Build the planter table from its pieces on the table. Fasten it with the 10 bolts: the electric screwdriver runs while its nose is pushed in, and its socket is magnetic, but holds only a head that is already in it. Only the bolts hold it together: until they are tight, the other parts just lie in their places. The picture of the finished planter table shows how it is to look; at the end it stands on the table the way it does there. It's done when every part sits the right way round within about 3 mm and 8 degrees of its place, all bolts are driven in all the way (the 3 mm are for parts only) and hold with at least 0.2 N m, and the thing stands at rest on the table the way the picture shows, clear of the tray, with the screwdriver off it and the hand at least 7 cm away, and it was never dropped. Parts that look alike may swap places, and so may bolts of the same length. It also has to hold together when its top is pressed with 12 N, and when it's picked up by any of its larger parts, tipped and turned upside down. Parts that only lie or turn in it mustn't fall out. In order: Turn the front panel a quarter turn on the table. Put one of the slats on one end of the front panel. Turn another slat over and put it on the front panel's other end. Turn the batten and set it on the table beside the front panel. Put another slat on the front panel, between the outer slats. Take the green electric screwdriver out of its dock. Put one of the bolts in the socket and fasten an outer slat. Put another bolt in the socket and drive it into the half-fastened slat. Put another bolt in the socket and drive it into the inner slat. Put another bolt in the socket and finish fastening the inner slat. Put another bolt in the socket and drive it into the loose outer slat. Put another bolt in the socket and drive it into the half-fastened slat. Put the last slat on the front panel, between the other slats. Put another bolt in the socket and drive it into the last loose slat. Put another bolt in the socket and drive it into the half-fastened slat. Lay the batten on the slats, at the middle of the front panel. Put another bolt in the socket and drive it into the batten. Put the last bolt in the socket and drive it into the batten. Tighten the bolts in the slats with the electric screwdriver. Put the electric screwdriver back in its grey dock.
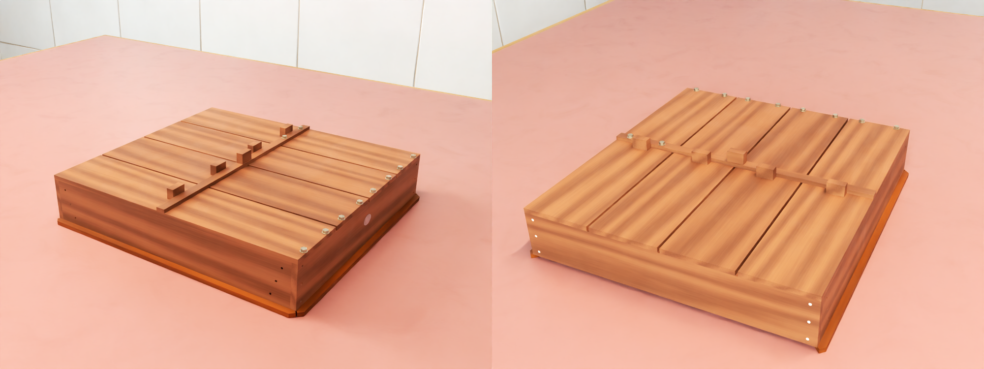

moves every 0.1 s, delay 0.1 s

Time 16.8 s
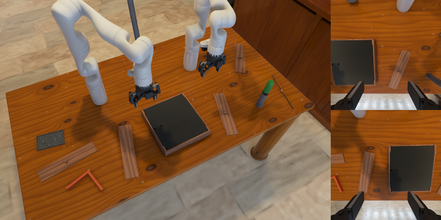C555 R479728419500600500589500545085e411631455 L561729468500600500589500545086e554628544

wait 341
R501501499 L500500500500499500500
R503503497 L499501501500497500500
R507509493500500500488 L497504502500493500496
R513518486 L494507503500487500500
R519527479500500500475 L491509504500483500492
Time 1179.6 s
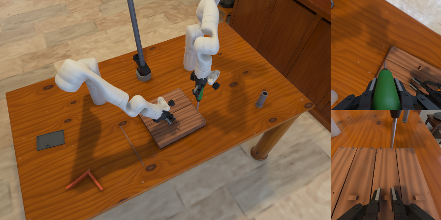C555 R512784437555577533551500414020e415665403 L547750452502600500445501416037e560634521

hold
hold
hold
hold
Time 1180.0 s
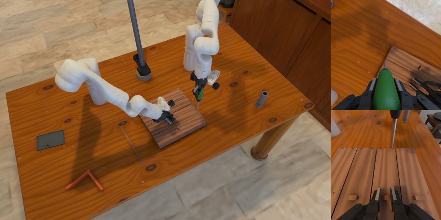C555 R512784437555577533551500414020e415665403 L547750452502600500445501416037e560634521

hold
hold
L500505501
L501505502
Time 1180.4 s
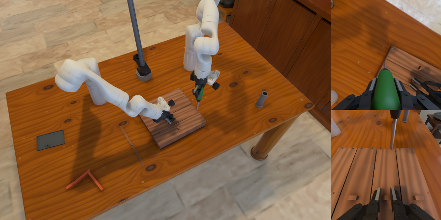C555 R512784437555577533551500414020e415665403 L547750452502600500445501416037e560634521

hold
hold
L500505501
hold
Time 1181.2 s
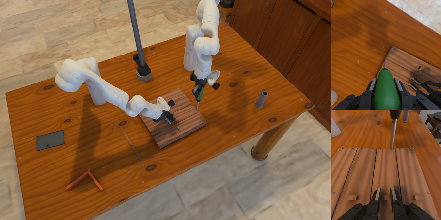C555 R512784437555577533551500414020e415665403 L547751452502600500445501416037e560634521

hold
L500502501
L500499501
L500498501
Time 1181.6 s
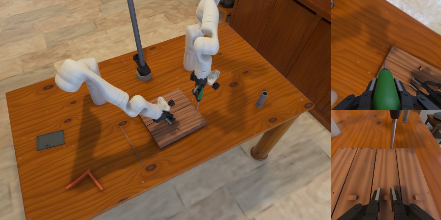C555 R512784437555577533551500414020e415665403 L547750452502600500445501416037e560634521

L500498501
L500498501
L500497501
hold
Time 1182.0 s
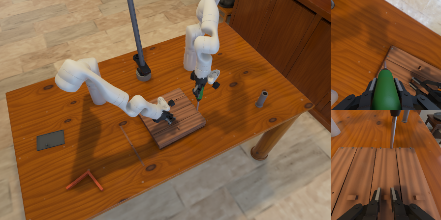C555 R512784437555577533551500414020e415665403 L547749453502600500445501416037e560634522

hold
hold
hold
hold
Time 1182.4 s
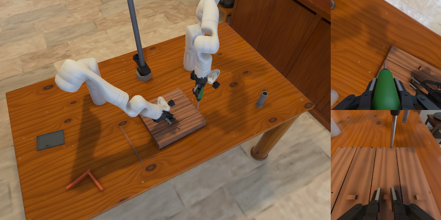C555 R512784437555577533551500414020e415665403 L547749453502600500445501416037e560634522

hold
hold
hold
hold
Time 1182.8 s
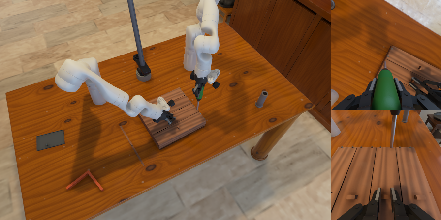C555 R512784437555577533551500414020e415665403 L547749453502600500445501416037e560634522

hold
hold
hold
hold
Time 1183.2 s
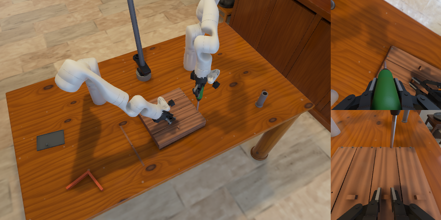C555 R512784437555577533551500414020e415665403 L547749453502600500445501416037e560634522

L500505501
L500509501
L500505501
L500499501
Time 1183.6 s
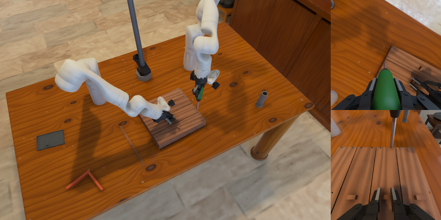C555 R512784437555577533551500414020e415665403 L547750453502600500445501416037e560634521

L501497501
L501497501
hold
hold
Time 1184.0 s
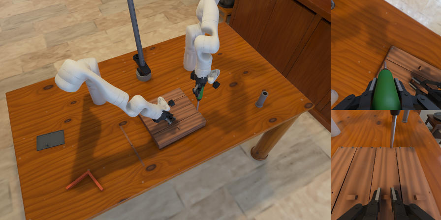C555 R512784437555577533551500414020e415665403 L547749453502600499445500416037e560634522

hold
hold
hold
hold
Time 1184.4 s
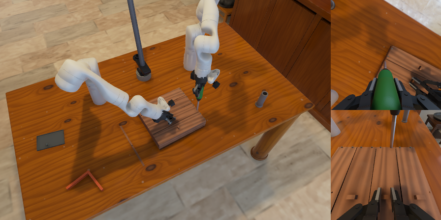C555 R512784437555577533551500414020e415665403 L547749453502600500445501416037e560633522

hold
hold
hold
hold
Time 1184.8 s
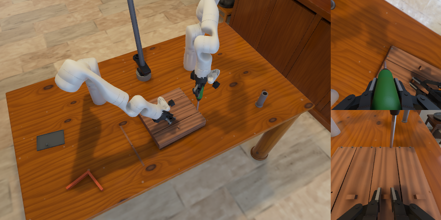C555 R512784437555577533551500414020e415665403 L547749453502600500445501416037e560634522

L500501500
L500507500
hold
L500502500
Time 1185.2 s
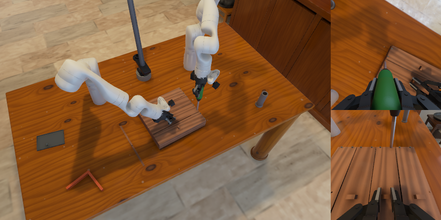C555 R512784437555577533551500414020e415665403 L547750453502600500445501416037e560634521

L500497500
L500497501
hold
L500498500
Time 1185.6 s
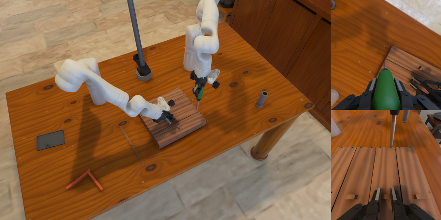C555 R512784437555577533551500414020e415665403 L547749453502600500445501416037e560634522

hold
hold
hold
hold
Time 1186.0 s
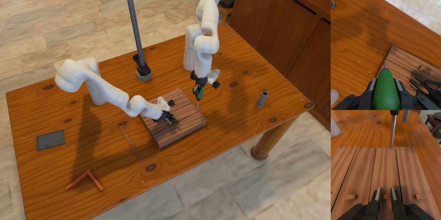C555 R512784437555577533551500414020e415665403 L547749453502600500445501416037e560634522

hold
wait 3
L500499500
L500503500
L499508500
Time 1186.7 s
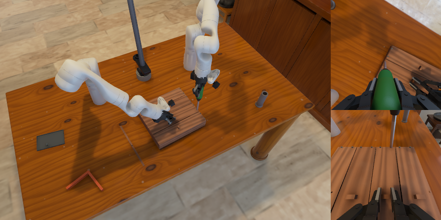C555 R512784437555577533551500414020e415665403 L547749453502600500445501416037e560634522

L500506500
L500500501
L500498501
L500499501
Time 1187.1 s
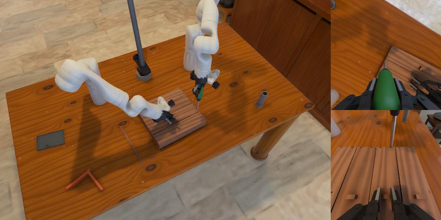C555 R512784437555577533551500414020e415665403 L547749453502600500445501416037e560634521

L500499500
hold
hold
hold
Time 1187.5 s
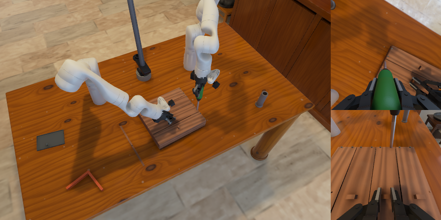C555 R512784437555577533551500414020e415665403 L547749453502600500445501416037e560634522

hold
L500499500500500501500
hold
hold
